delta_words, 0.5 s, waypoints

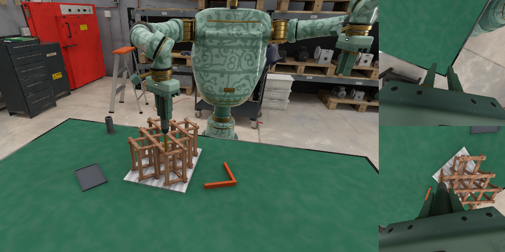R -78 305 660, 2 100 2, -72 0 69, 34. L 556 182 784, 0 100 0, 3 0 100, 26. Base. Camera 628, 1 47 88, 100 -2 0

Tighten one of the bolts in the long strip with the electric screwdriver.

R up 5 away 1 tipaway 0 close 10 L away 1 tipaway 0 B500500500
